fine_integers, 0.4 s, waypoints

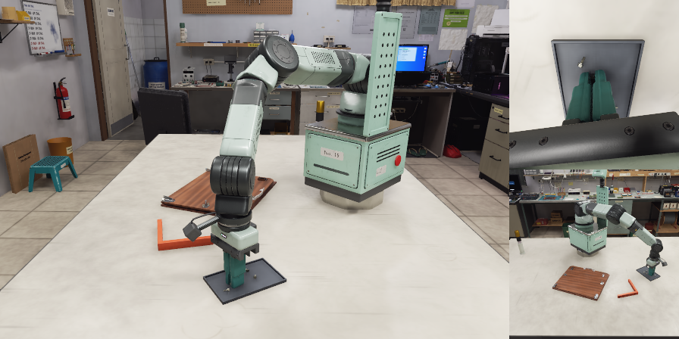R -88 568 16, 0 0 -100, 100 -6 0, 6. Camera -596 1012 487, 67 -66 -33, -70 -72 1
-8843,56790,1613,-22856,-21541,35,634

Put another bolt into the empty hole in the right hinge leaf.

-8811,56695,2313,-23136,-21240,33,377
